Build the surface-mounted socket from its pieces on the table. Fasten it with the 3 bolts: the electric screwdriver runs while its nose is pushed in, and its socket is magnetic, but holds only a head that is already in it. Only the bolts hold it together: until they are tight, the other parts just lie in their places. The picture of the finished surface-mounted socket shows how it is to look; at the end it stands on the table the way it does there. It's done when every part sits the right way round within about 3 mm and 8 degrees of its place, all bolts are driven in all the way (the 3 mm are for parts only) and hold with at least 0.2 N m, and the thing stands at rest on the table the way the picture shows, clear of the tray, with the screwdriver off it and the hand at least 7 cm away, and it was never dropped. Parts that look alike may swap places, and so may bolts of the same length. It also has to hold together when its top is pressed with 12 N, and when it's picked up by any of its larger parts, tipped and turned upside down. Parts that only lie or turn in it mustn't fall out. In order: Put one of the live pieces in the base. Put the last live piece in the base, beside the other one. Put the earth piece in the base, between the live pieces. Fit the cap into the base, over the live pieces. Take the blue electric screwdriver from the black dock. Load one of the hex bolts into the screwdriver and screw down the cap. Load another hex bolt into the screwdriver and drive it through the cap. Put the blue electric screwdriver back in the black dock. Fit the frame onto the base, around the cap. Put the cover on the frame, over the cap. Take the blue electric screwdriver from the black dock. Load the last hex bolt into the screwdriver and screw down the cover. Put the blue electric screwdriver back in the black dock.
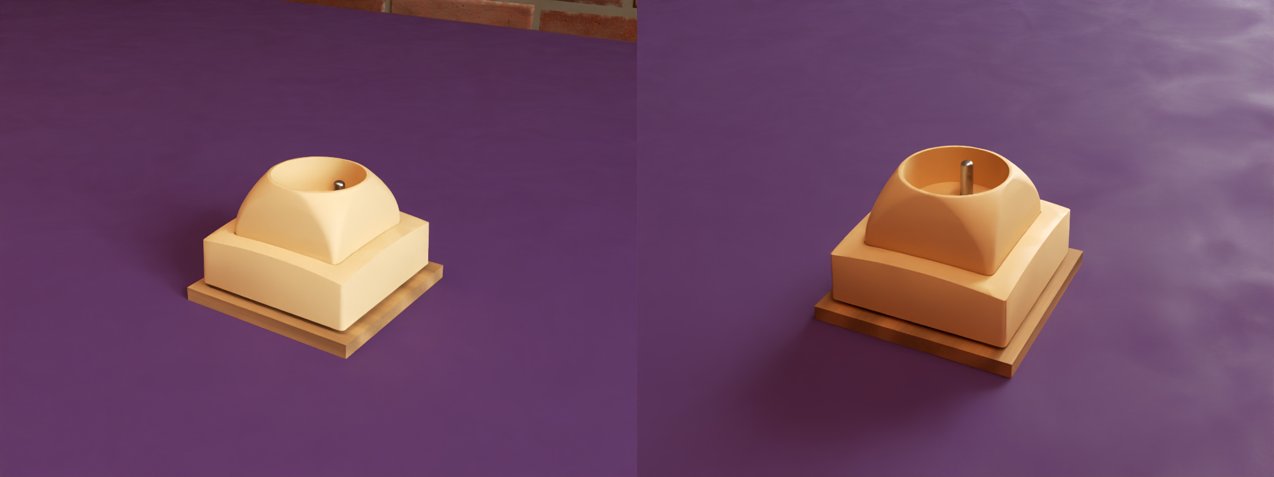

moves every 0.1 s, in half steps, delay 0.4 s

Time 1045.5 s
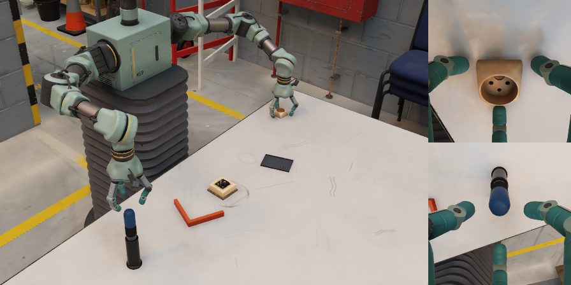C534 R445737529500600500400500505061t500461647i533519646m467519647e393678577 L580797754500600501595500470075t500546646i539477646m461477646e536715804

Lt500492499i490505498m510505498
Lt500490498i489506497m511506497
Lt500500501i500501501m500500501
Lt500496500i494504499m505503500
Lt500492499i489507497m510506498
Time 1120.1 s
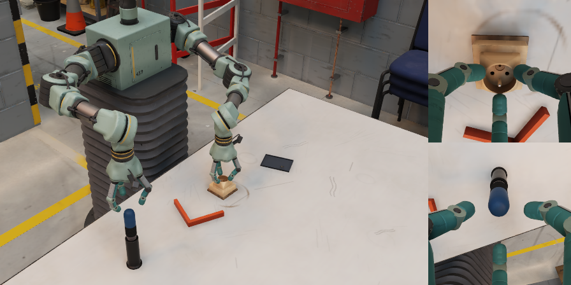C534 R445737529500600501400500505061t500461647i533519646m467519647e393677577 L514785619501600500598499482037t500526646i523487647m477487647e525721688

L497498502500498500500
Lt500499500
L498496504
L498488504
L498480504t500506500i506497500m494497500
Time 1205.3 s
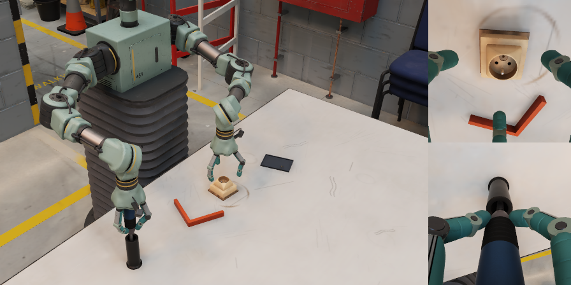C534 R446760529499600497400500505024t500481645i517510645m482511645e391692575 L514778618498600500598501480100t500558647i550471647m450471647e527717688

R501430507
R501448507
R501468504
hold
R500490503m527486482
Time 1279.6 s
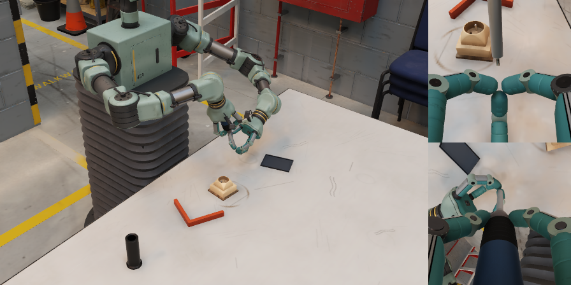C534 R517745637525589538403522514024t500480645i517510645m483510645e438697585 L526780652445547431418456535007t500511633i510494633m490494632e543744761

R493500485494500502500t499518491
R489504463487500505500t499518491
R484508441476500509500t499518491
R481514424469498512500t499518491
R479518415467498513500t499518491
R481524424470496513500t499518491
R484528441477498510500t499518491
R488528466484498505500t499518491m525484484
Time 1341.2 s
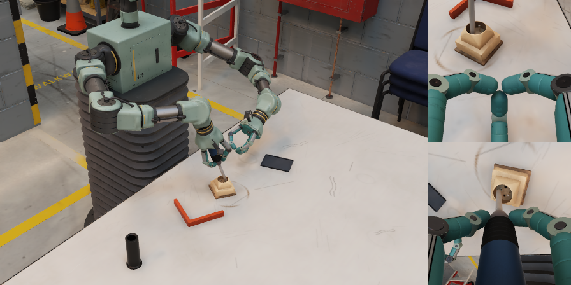C534 R508761612526594521404525509024t500480645i517510645m482510645e425699579 L526780652445548431418456535007t500511633i510494633m490494632e543744761

R520460520483500521500t498519490
R516466518486500518500t498519490
R513476513490500513500t498519490
Rt498519490
R500492503497500502500t498519490
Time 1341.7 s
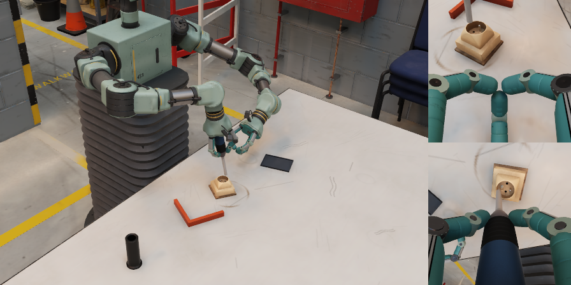C534 R512753615513599510401513507024t500480645i517510645m482510645e436689585 L526780652445547431418456535007t500511633i510494633m490494632e543744761

Rt498519490
Rt498519490
Rt498519490
Rt498519490
Rt498519490
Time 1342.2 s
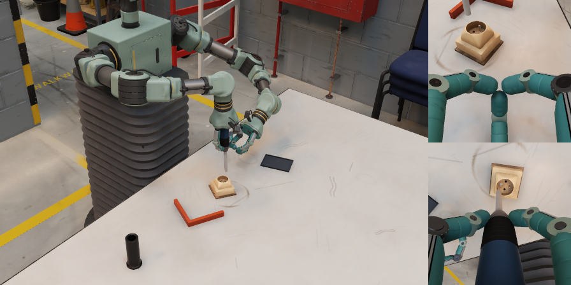C534 R514750617506600504400505506024t500480645i517510645m482510645e445683591 L526780652445547431418456535007t500511633i510494633m490494632e543744761

Rt498519491
Rt498519491
Rt498519491
Rt498519490i477488485
Rt498519490m525484483
Rt498519490
Rt498519490
Rt498519490
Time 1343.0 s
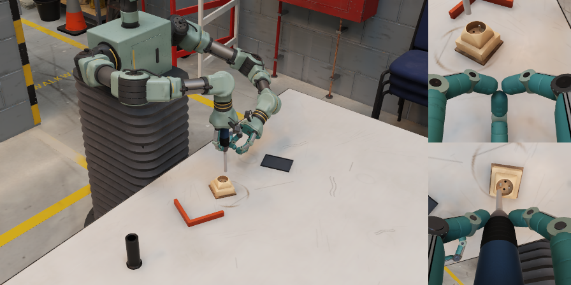C534 R514750617506600504400505506024t500480645i517510645m482510645e445682591 L526780652445547431418456535007t500511633i510494633m490494632e543744761

Rt498519490
Rt498519490
Rt498519490
Rt498519490
Rt498519490
Rt498519490
Rt498519490
Rt498519490
Rt498519490
Rt498519490
Rt498519490
Rt498519490
Rt498519490
Rt498519490
Rt498519490
Rt498519490
Rt498519490
Rt498519490
Rt498519490
Rt498519490
Rt498519490
Rt498519490
Rt498519490
Rt498519490
Rt498519490
Rt498519490
Rt498519490
Rt498519490
Rt498519490
Rt498519490
Rt498519490
Rt498519490
Rt498519490
Rt498519490
Rt498519490
Rt498519490
Rt498519490
Rt498519490
Rt498519490
Rt498519490
Rt498519490i477487485
Rt498519490
Rt498519490
Rt498519490
Rt498519490
Rt498519490
Rt498519490
Rt498519490
Rt498519490
Rt498519490
Rt498519490
Rt498519490
Rt498519490
Rt498519490
Rt498519490
Rt498519490
Rt498519490
Rt498519490
Rt498519490
Rt498519490
Rt498519490
Rt498519490
Rt498519490
Rt498519490
Rt498519490
Rt498519490
Rt498519490
Rt498519490
Rt498519490
Rt498519490
Rt498519490
Rt498519490
Rt498519490
Rt498519490
Rt498519490
Rt498519490
Rt498519490
Rt498519490
Rt498519490
Rt498519490
Rt498519490
Rt498519490
Rt498519490
Rt498519490
Rt498519490
Rt498519490
Rt498519490
Rt498519490
Rt498519490
Rt498519490
Rt498519490
Rt498519490
Rt498519490
Rt498519490
Rt498519490
Rt498519490m525485483
Rt498519490
Rt498519490i477488485
Rt498519490m526484483
Rt498519490
Rt498519490m525484483
Rt498519490
Rt498519490
Rt498519490
Rt498519490
Rt498519490
Rt498519490
Rt498519490
Rt498519490
Rt498519490
Rt498519490
Rt498519490
Rt498519490
Rt498519490
Rt498519490
Rt498519490
Rt498519490
Rt498519490
Rt498519490
Rt498519490
Rt498519490
Rt498519490
Rt498519490
Rt498519490
Rt498519490
Rt498519490
Rt498519490
Rt498519490
Rt498519490
Rt498519490
Rt498519490
Rt498519490
Rt498519490
Rt498519490
Rt498519490
Rt498519490
Rt498519490
Rt498519490
Rt498519490
Rt498519490
Rt498519490
Rt498519490
Rt498519490m525483483
Rt498519490
Rt498519490
Rt498519491m525484484
Rt498519491
Rt498519490m525484483
Rt498519490m526483482
Rt498519490
Rt498519490
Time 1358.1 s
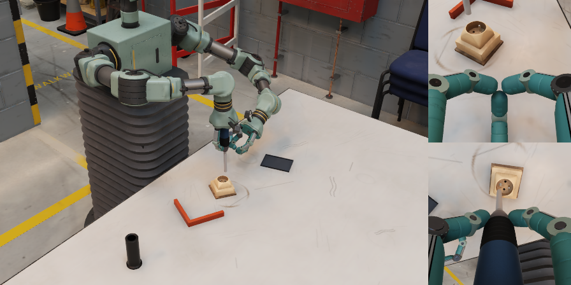C534 R514750617506600504400505506024t500480645i517509645m482510645e445682591 L526780652445547431418456535007t500511633i510494633m490494632e543744761

Rt498519490m526484483
Rt498519490
Rt498519490
Rt498519490
Rt498519490
Rt498519490
Rt498519490
Rt498519490
Rt498519490
Rt498519490
R495496497t498519490
R486494485t498519490
R470490468t498519490
R451486444t498519490
R435482424498500501500t498519490
R424478407t498519490
R418476399t498519490
R415476391498500501500t498519490
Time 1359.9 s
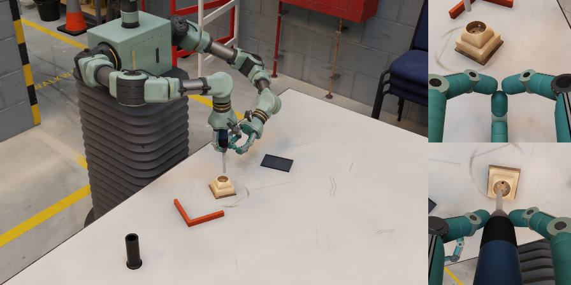C534 R513750615506600504400505506024t500480645i517509645m482510645e443682590 L526780652445547431418456535007t500511633i510494633m490494632e543744761

R415478391498500504500t498519490
R414478390t498519490
R413476393t498519490
R413476393498500501500t498519490
R415476394497500502500t498519490
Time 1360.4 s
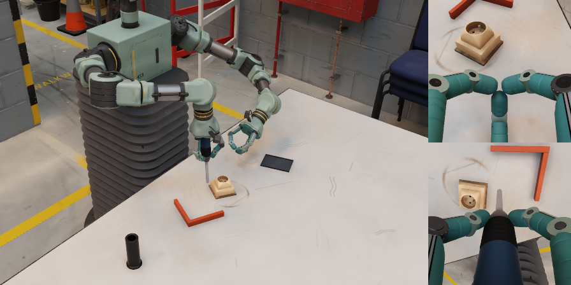C534 R497746595505600503400505506024t500480645i517509645m482510645e424680582 L526780652445547431418456535007t500511633i510494633m490494632e543744761

R415476394t498519490
R415476394497500502500t498519490
R415474394t498519490
R415474394497500502500t498519490
R414474397t498519490m526483482
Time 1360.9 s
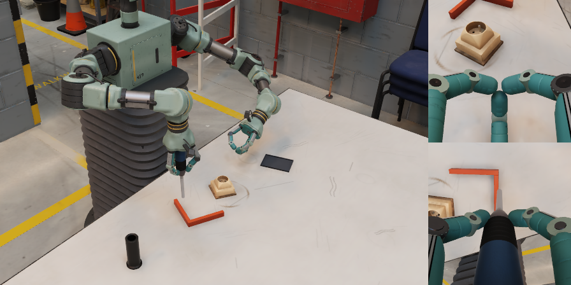C534 R478742570504600502400503506024t500480645i517510645m482510645e406679578 L526780652445548431418456535007t500511633i510494633m490494632e543744761

R418476399497498502500t498519490
R422482404t498519490
R432492416497500502500t498519490m526484483
R448504437t498519490
R466516460t498519490
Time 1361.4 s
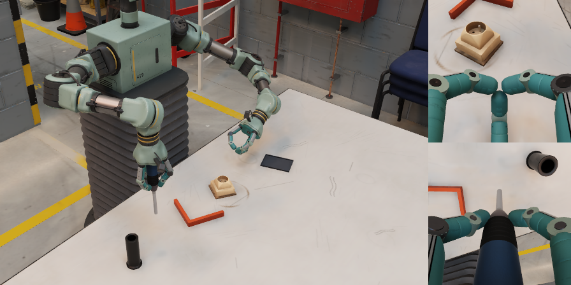C534 R459737546502600501400502506024t500480645i517510645m482510645e394678577 L526780652445548431418456535007t500511633i510494633m490494632e543744761

R482518481t498519490
R493514495t498519490
Rt498519490
R501500504t498519490
Rt498519490
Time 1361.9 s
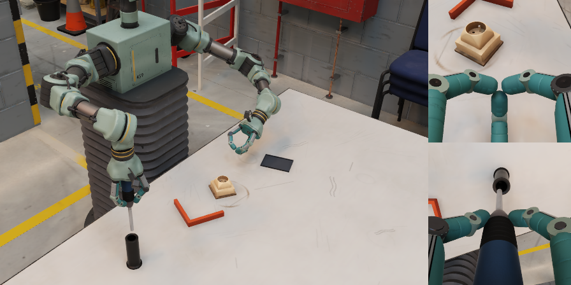C534 R446737528501600500400501506024t500480645i517510645m482510645e393679577 L526780652445548431418456535007t500511633i510494633m490494632e543744761

Rt498519490
Rt498519490
Rt498519490
Rt498519490
Rt498519490
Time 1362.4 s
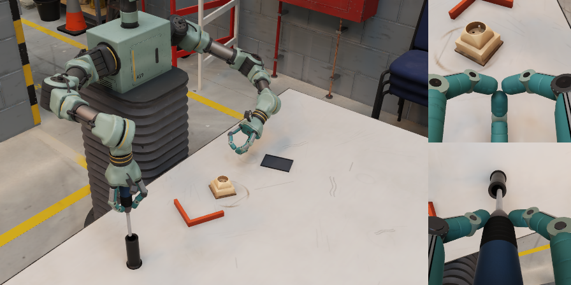C534 R445740527501600500400501506024t500480645i517510645m482510645e393681577 L526780652445548431418456535007t500511633i510494633m490494632e543744761

Rt498519490
Rt498519490
Rt498519490
Rt498519490
Rt498519490
Rt498519490
Rt498519490
Rt498519490
R498494504t498519490
Rt498519490
Rt498519490
Rt498519490
Rt498519490
Rt498519490
Rt498519490i478487485m526484482
Rt498519490
Rt498519490
Rt498520490m526483482
Rt498520490
Rt498520490
Rt498519490
Rt498519490
Rt498520490
Rt498520490
Rt498520490
Rt498520490m525484483
Rt498520490
Rt498520490
Rt498520490m526483482
Rt498520490
Rt498520490
Rt498520490m525484483
Rt498520490
Rt498520490
Rt498520490i478488486m526483482
Rt498520490
Rt498520490
R499496506t498520490m525484483
R502498509t498520490
R503504510t498520490
R503510510t498520490
R502516509t498520490
R502520509t498520490
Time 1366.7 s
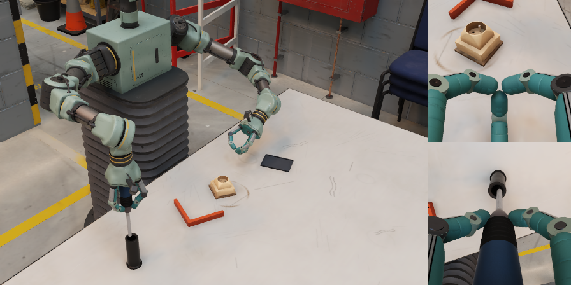C534 R445740527501600500400501506024t500480645i517509645m482510645e393681577 L526780652445548431418456535007t500511633i510494633m490494632e543744761

R501526507t498520490
R499532506t498520490
R498542504t498520490
R498550504t498520490
R498558504t498520490m526483482
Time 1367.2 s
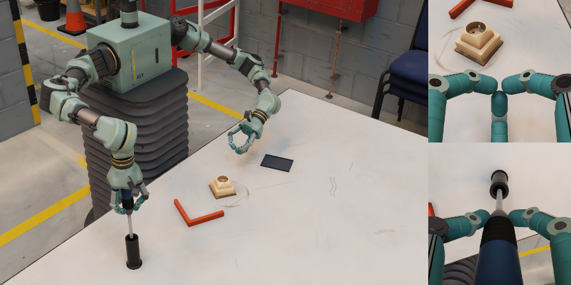C534 R446744528501600500400501506024t500480645i517510645m482510645e392682576 L526780652445548431418456535007t500511633i510494633m490494632e543744761

R499560506t498520490
R500556503t498520490
R501550504t498520490m525484483
R498540504t498520490
R498528504t498520490m526484483
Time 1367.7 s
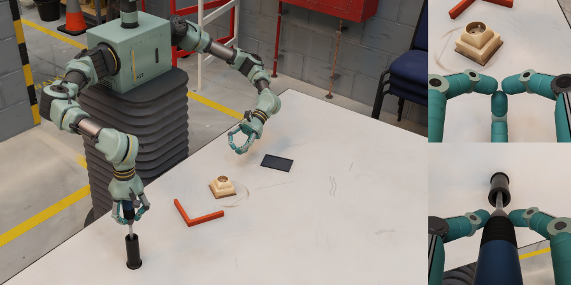C534 R445754529501600500400501506024t500480645i517510645m482510645e392688575 L526780652445548431418456535007t500511633i510494633m490494632e543744761

R498514504t498520490m526484482
Rt498520490
Rt498520490
Rt498520490
Rt498520490
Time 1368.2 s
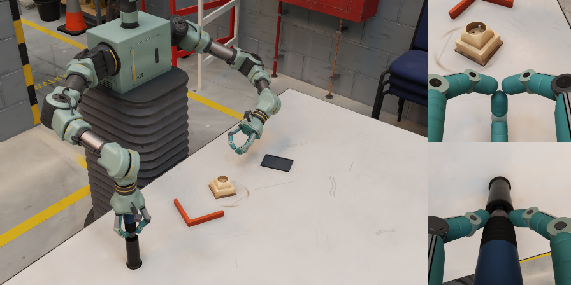C534 R445766529501600500400501506024t500480645i517510645m482510645e392693575 L526780652445548431418456535007t500511633i510494633m490494632e543744761

Rt498520490
Rt498520490
R500496503t498520490
R500500503t498520490
R500504503t498520490
R500506503t498520490
R500506503t498520490
R500506503t498520490
R501504504t498520490
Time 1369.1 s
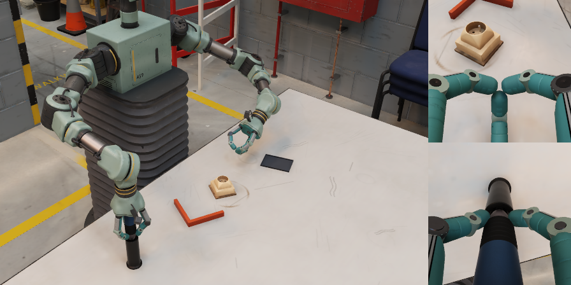C534 R445768529501600500400501506024t500480645i517510645m483510645e392694575 L526780652445548431418456535007t500511633i510494633m490494632e543744761

R501504504t498520490
R500494503t498520490m525484483
Rt498520490
Rt498520490
Rt498520490
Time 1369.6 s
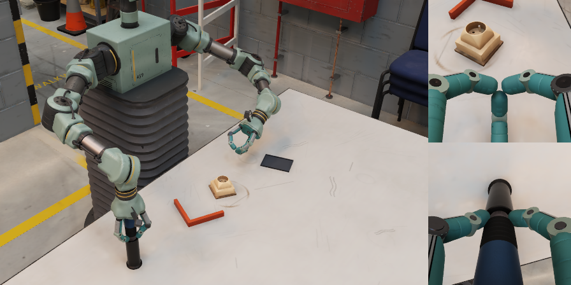C534 R446770528501600500400501506024t500480645i517510645m483510645e393695575 L526780652445548431418456535007t500511633i510494633m490494632e543744761

Rt498520490
Rt498520490
Rt498520490
R498496504t499517491i481489488m522486486
Rt499507497i492495496m510494495
Rt500499500i501500500m499500500
Rt500498500i501501500m498501500
Rt500497500i502502500m498501500
Rt500497500i503502500m497502500
Rt500489501i510506501m490506501
Rt500486501i513508501m487508501
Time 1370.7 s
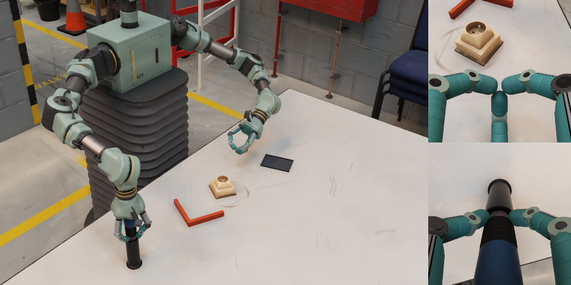C534 R446770528501600500400501505027t500478646i518510645m481511645e393695575 L526780652445548431418456535007t500511633i510494633m490494632e543744761

hold
Ri507504500
Rt500497500i503502500
hold
Rm499500500
hold
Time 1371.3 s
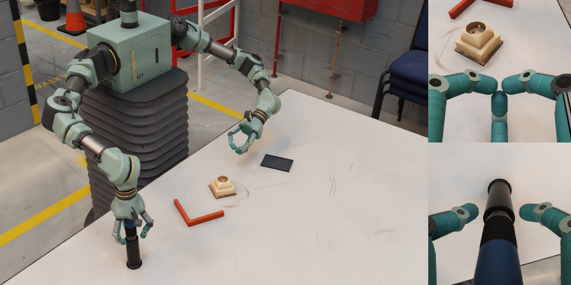C534 R445770529501600500400501506055t500464647i530518646m469518646e393695575 L526780652445548431418456535007t500511633i510494633m490494632e543744761

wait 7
R500494503
R500484503
R500470503
R501444504
R501422504
R501402504
R499394506
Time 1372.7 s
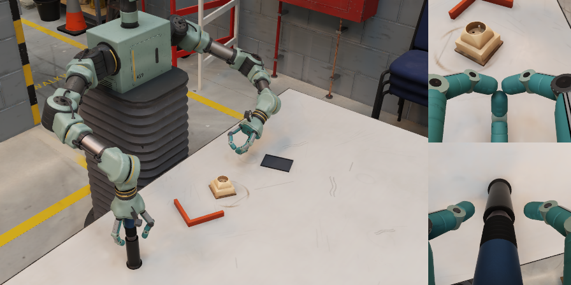C534 R445769528501600500400501506061t500461647i533519646m466519646e393695575 L526780652445548431418456535007t500511633i510494633m490494632e543744761

R498394504
R498402504
R500422503
R500444503
R500468503
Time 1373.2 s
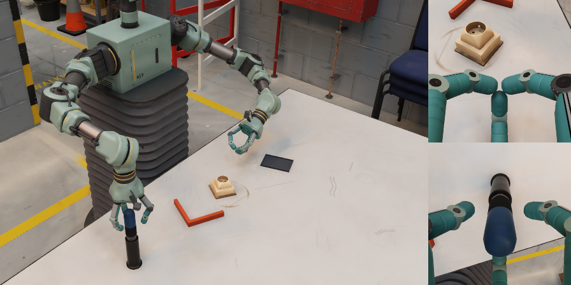C534 R446753529501600500400501505061t500461647i533519646m466519646e392687575 L526780652445548431418456535007t500511633i510494633m490494632e543744761

hold
hold
hold
hold
hold
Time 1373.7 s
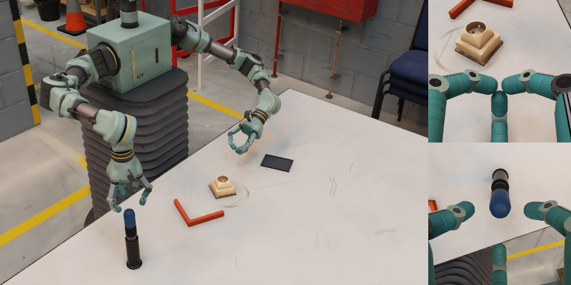C534 R446737529501600500400501506061t500461647i533519646m466519646e393680577 L526780652445548431418456535007t500511633i510494633m490494632e543744761

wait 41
Lt500504500i504498500m496498500
hold
Lt500504500
hold
Lt500507500i506496500m494496500
Lt500508500i507496500m493496500
Lt500507500
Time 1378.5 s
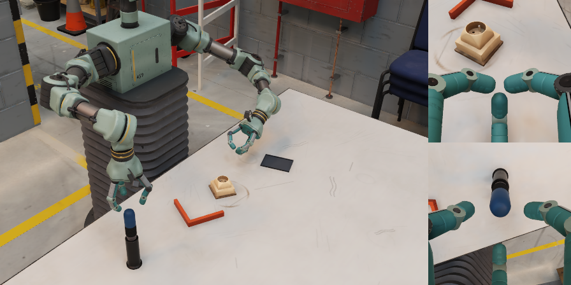C534 R446737529501600500400501506061t500461647i533519646m466519646e393680577 L526780652445548431418456535013t500515633i512493633m487493632e543744761

Li504498500
hold
hold
Lt500504500i504498500m496498500
Lt500504500
hold
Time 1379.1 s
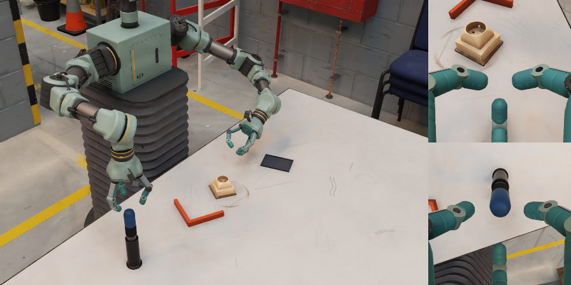C534 R446737529501600500400501506061t500461647i533519646m466519646e393680577 L526780652445548431418456535031t500523633i520488633m480488632e543744761

hold
hold
hold
hold
hold
hold
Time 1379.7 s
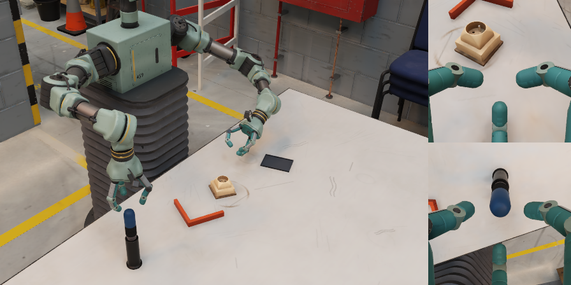C534 R446737529501600500400501506061t500461647i533519646m466519646e393680577 L526780652445548431418456535039t500528633i524486633m476486633e543744761

hold
hold
hold
hold
hold
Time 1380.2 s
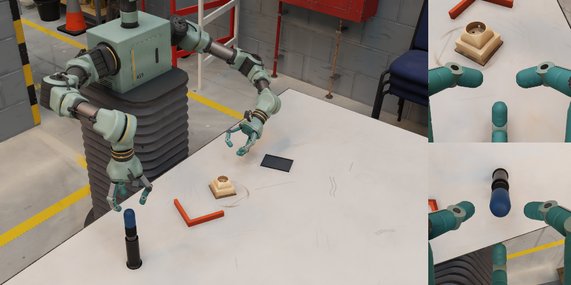C534 R446737529501600500400501506061t500461647i533519646m466519646e393680577 L526780652445548431418456535040t500528633i524486633m476486633e543744761

done
